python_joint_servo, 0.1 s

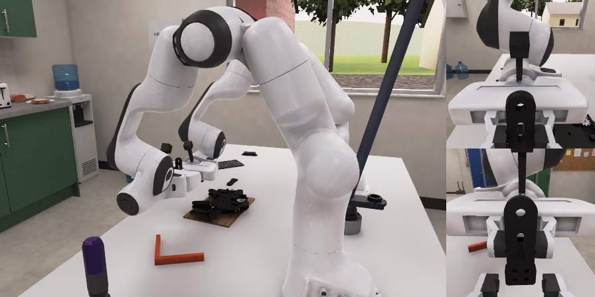R joints 10 40 21 116 108 68 20, 526 94 145, -2 100 0, 100 2 0, 39. L joints -14 27 19 132 90 81 22, 525 117 176, 0 -100 0, -100 0 0, 21. Camera 17 1080 545, 33 -91 -26, -94 -34 -1
right.servo_j([0.177, 0.696, 0.364, 2.017, 1.885, 1.186, 0.347])
right.gripper.move(0.039)
left.servo_j([-0.239, 0.476, 0.331, 2.302, 1.568, 1.410, 0.383])
left.gripper.move(0.021)

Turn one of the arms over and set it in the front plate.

right.servo_j([0.183, 0.700, 0.368, 2.010, 1.892, 1.179, 0.346])
left.gripper.move(0.017)
